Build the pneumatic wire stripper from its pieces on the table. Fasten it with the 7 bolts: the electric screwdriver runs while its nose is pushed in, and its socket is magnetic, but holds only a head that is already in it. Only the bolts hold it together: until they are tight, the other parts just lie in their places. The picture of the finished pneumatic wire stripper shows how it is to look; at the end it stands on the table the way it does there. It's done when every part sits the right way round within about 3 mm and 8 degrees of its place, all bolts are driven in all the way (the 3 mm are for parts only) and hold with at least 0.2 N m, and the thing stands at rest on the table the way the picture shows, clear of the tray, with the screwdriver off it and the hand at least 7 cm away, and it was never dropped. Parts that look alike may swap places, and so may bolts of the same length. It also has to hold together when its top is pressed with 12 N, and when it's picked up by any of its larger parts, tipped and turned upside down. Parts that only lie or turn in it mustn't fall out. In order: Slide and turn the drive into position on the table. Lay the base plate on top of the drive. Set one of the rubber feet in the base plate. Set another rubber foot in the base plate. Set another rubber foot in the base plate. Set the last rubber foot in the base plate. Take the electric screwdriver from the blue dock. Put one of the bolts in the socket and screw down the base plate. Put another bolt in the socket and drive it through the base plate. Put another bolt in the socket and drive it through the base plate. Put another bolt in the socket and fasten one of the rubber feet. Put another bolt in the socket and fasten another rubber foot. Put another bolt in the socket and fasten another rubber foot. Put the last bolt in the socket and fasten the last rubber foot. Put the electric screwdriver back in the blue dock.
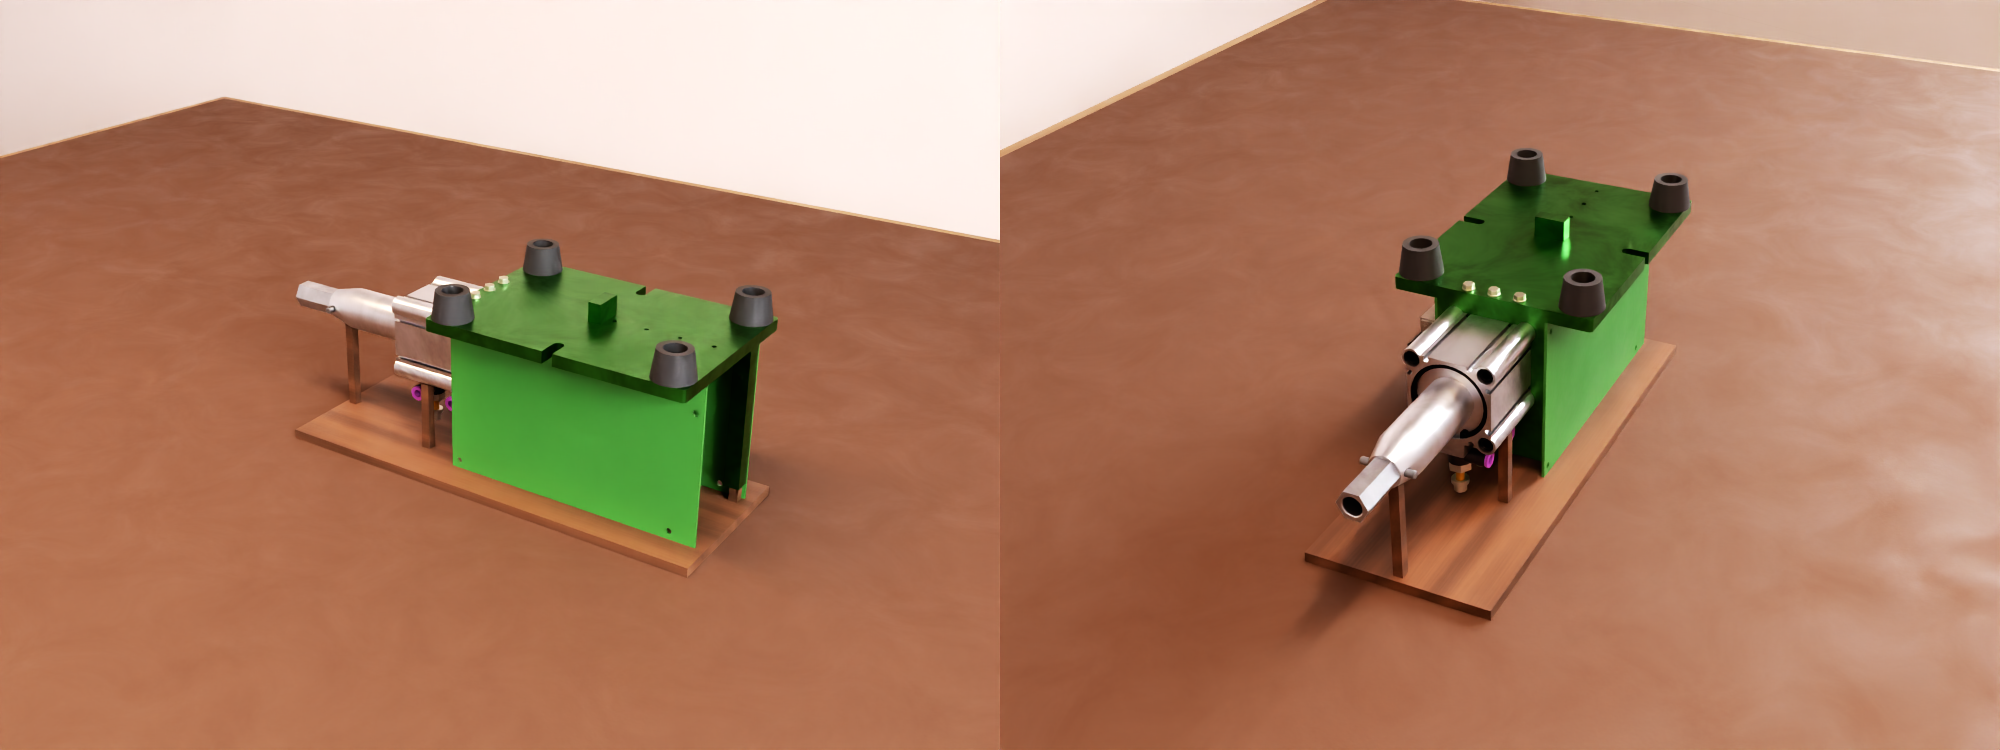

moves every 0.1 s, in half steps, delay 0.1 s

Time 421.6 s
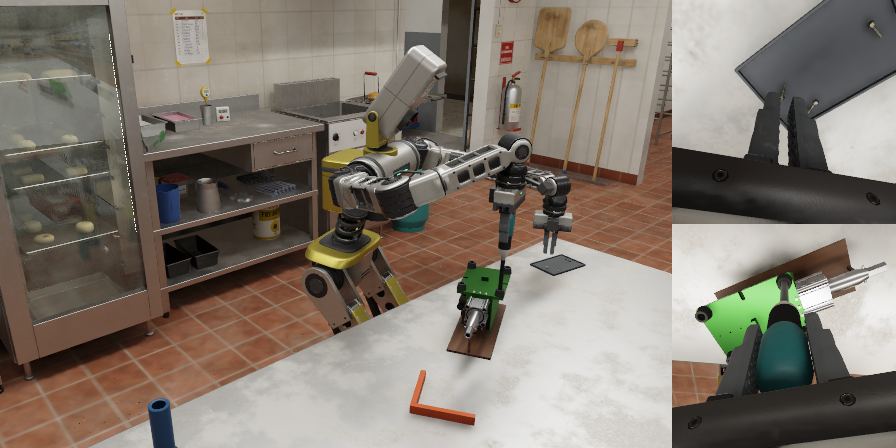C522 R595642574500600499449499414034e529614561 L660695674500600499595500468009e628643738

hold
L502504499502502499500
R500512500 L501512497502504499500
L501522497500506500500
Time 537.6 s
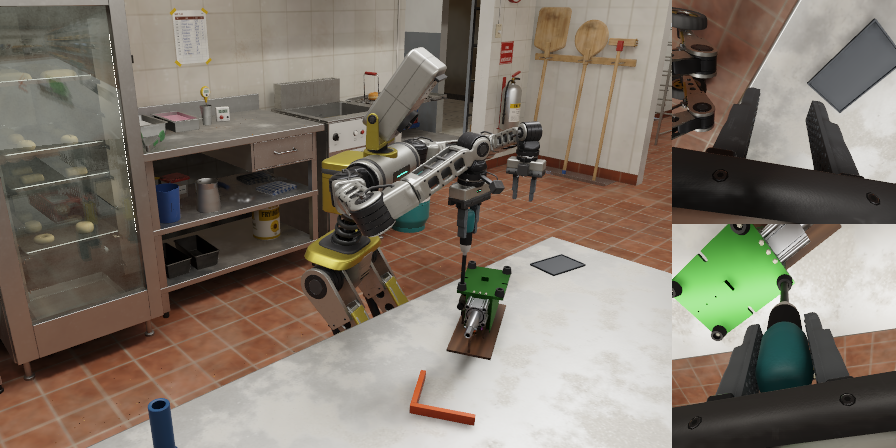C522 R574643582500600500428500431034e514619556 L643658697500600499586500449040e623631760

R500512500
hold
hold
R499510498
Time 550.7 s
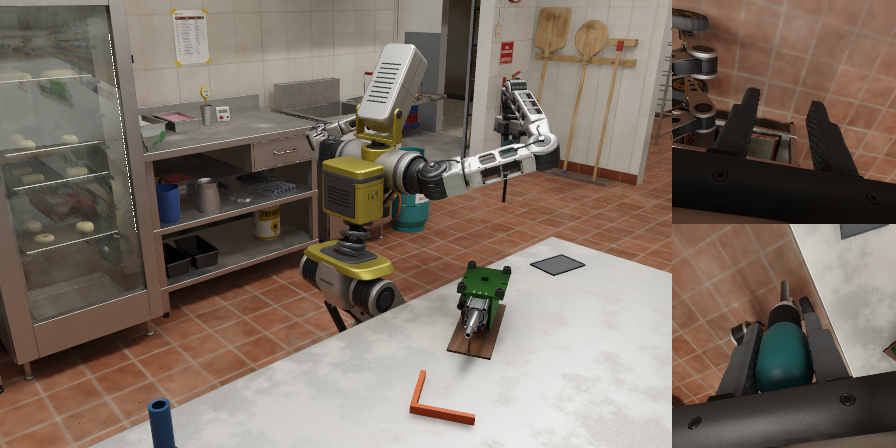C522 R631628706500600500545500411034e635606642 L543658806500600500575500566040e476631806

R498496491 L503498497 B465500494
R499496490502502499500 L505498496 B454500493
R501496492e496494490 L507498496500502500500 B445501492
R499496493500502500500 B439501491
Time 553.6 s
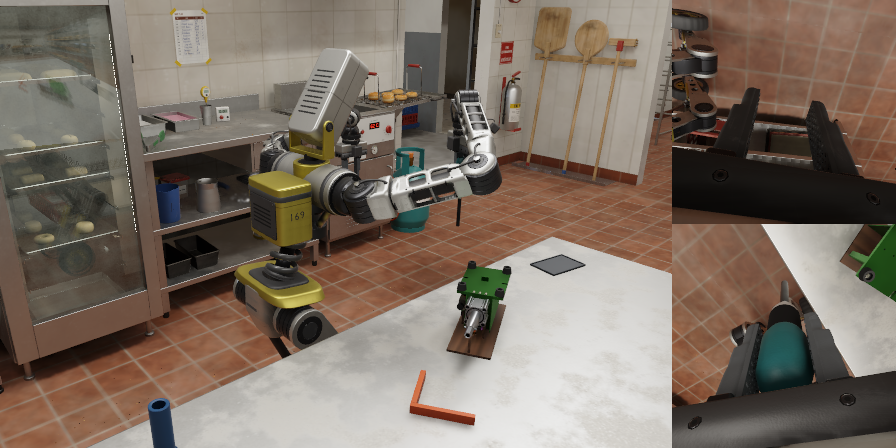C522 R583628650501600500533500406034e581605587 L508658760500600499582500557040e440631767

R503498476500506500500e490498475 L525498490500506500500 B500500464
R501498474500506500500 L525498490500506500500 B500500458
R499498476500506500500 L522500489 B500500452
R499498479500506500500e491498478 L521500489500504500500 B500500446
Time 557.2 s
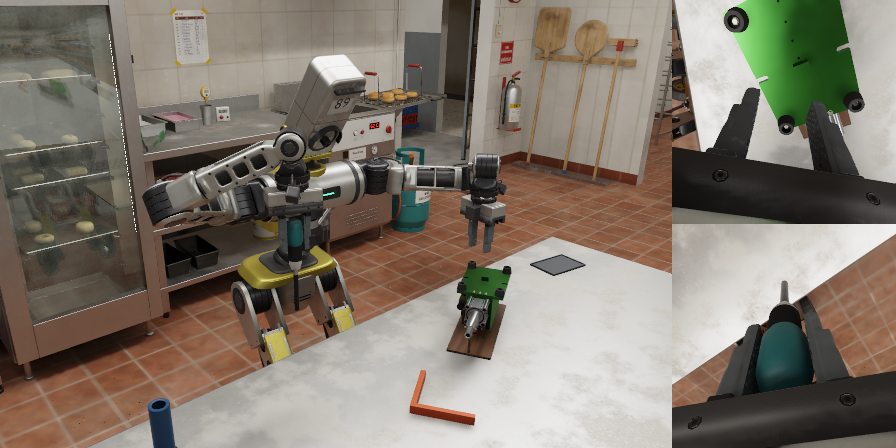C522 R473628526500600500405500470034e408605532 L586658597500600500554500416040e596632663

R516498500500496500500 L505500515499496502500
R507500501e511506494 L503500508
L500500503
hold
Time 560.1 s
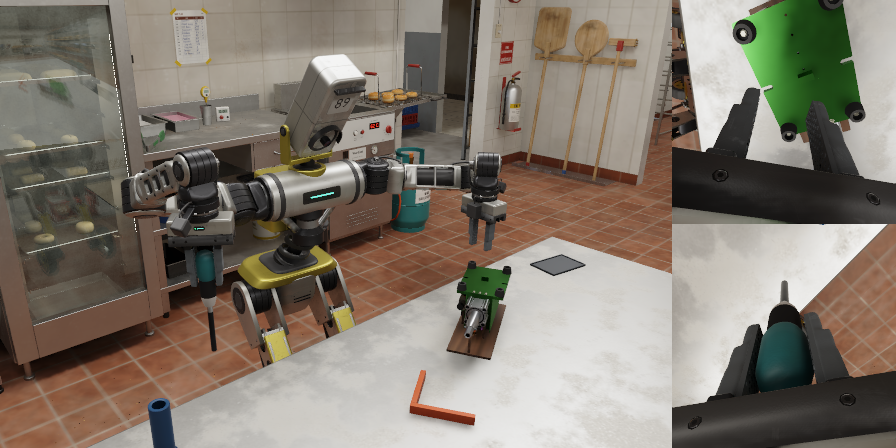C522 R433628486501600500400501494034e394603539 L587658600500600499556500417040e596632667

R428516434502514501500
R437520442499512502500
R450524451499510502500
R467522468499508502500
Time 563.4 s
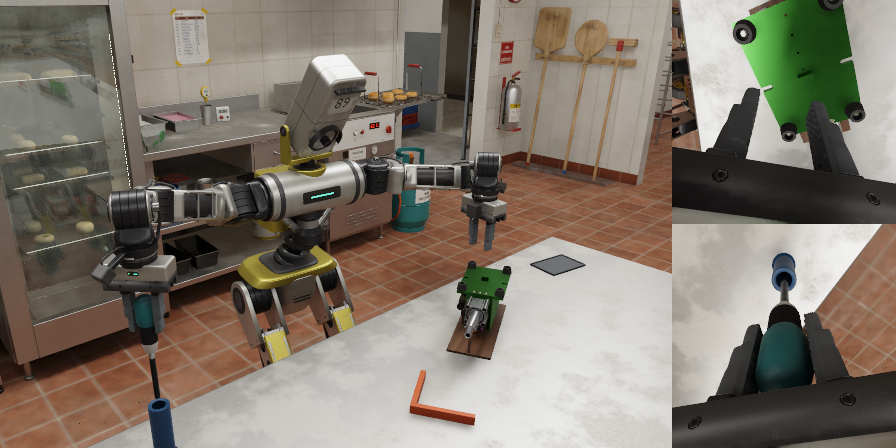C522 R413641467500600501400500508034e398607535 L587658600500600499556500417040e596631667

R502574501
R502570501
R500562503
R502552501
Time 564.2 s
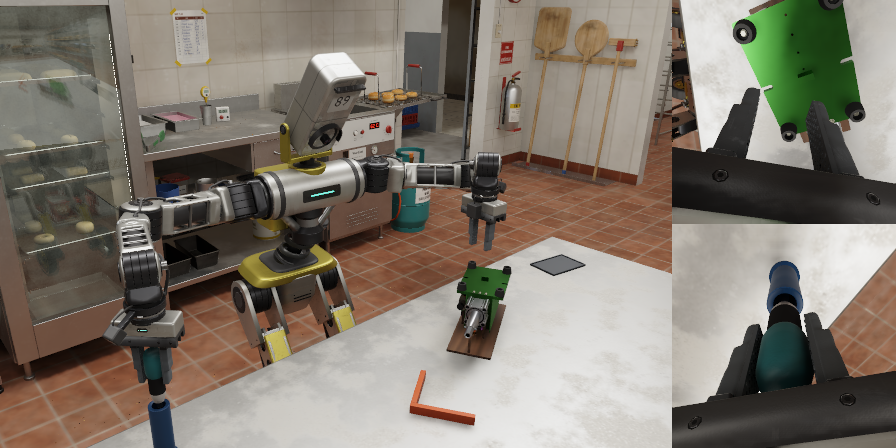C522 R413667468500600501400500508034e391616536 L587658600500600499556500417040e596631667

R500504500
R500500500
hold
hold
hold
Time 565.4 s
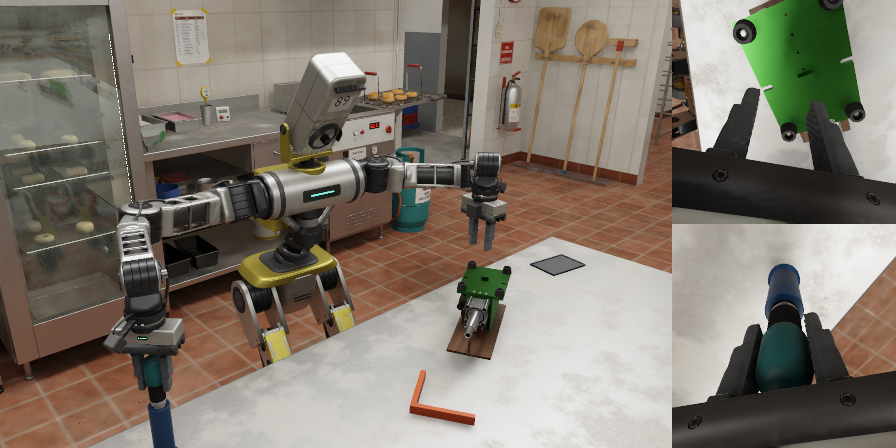C522 R413670468500600501400500508034e391617536 L587658600500600499556500417040e595631667

hold
R500502503
hold
R500502503
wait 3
Re500520497
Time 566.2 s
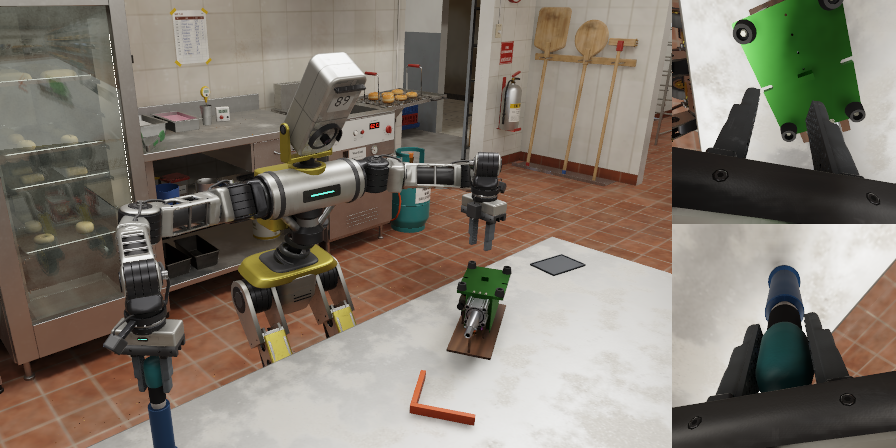C522 R413671468500600500400500508034e391618536 L587658600500600499556500417040e595631667

hold
R500502503
hold
hold
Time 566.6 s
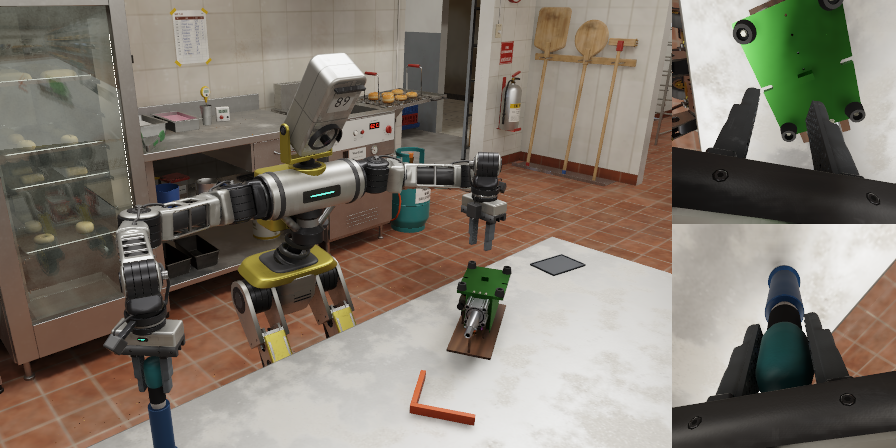C522 R413671468500600500400500508034e390620536 L587658600500600499556500417040e596631667

hold
R500502503503500500522
hold
R502502501500500500500
hold
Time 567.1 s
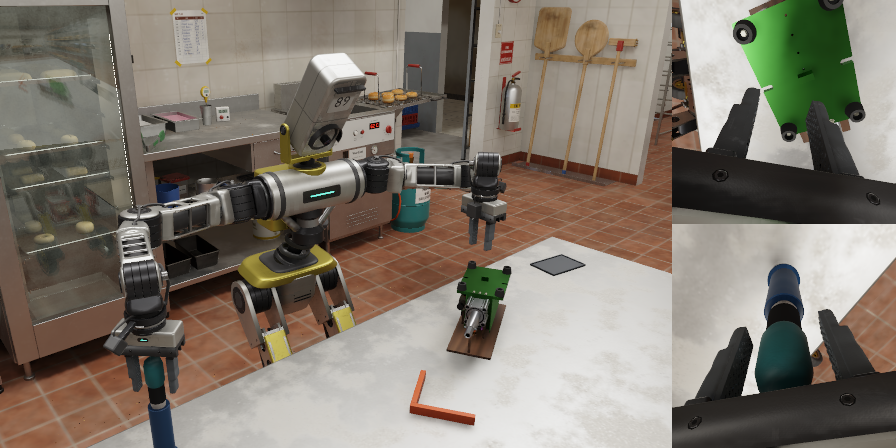C522 R413671468500600501400500508056e391620536 L587658600500600499556500417040e596631667

R500498500 L500496500
R498490499 L500476506
R500476500 L501456511e500474503
R500456500e507486498 L501452511e500464506
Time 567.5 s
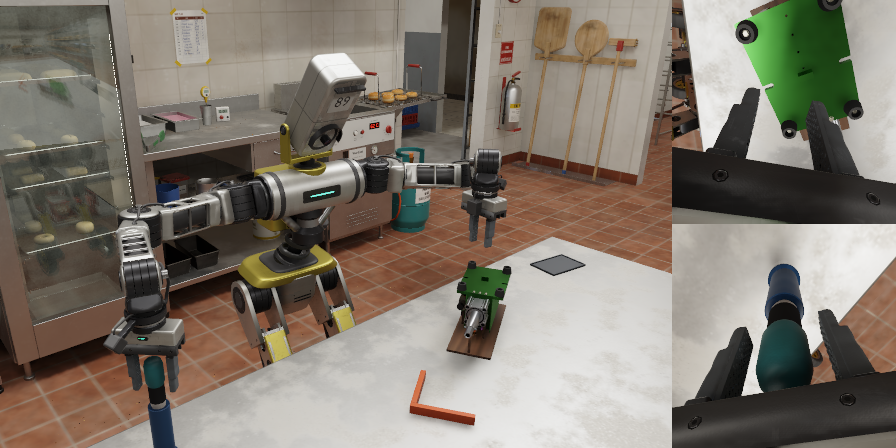C522 R413670468500600500400500508056e390620536 L587655601500600499556500417040e596630667

R500438500 L501460508
R500430500 L500478506e500484503
R502428501e515474495
R502448501 Le500496503
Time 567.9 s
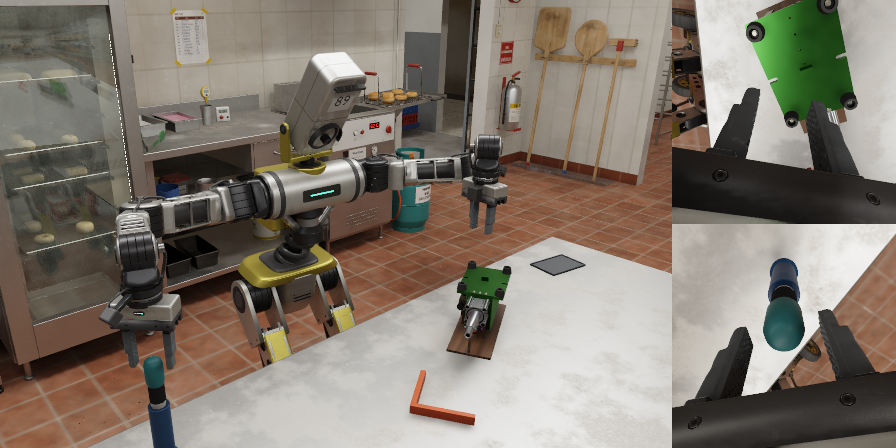C522 R413656468500600500400500508056e392615536 L587648603500600499556500417040e596625667

R500470500e511494496
R500482500 Le499492504
hold
hold
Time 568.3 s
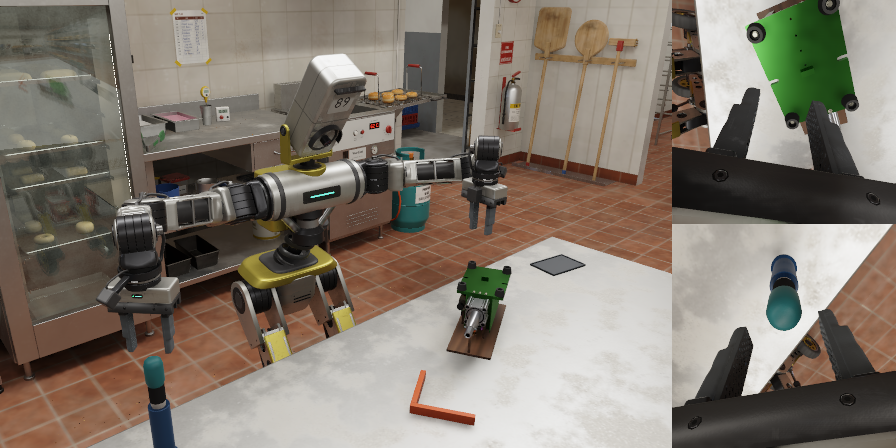C522 R413650468500600500400500508056e394613535 L587648603500600499556500417040e595625668

R500500500
hold
hold
hold
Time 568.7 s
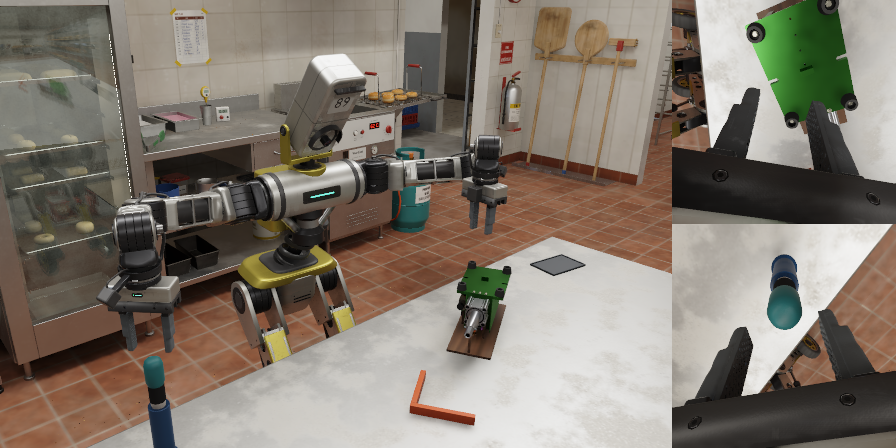C522 R413650468500600500400500508056e394613535 L587648603500600499556500417040e595624668

hold
hold
hold
hold
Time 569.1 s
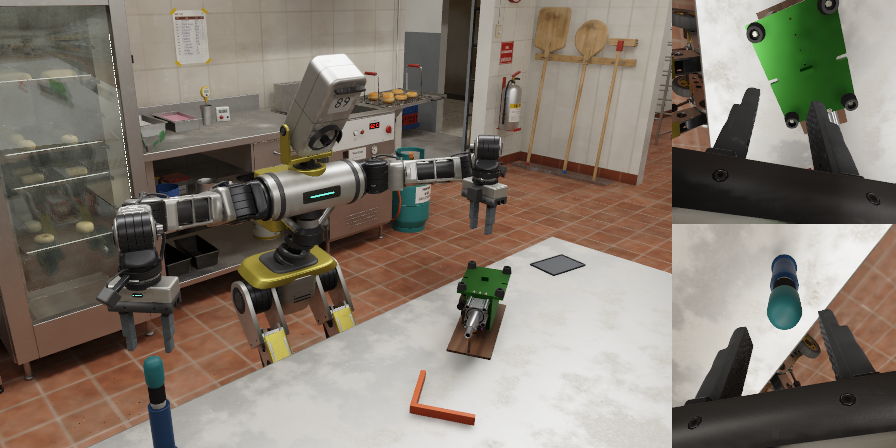C522 R413650468500600500400500508056e394613535 L587648603500600499556500417040e595624668

done
